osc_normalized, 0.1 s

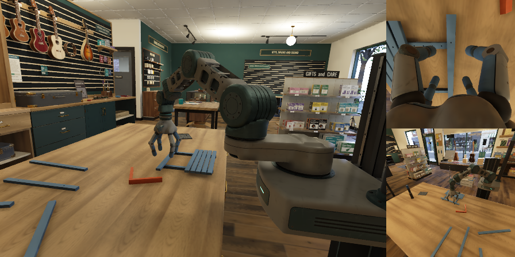R 561 -340 73, 0 0 -100, 70 -71 0, 94, tips 0 -55 158, 56 0 158, 0 58 158, -56 0 158. Base. Camera 277 583 398, 16 -96 -21, -99 -17 4

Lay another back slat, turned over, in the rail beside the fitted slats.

[0.000, -0.014, -0.013, 0.000, 0.000, 0.000, 0.09, 0.000, 0.022, 0.000, -0.021, 0.000, 0.000, 0.000, -0.026, 0.000, 0.022, 0.000, 0.000, 0.000, 0.000, 0.000]
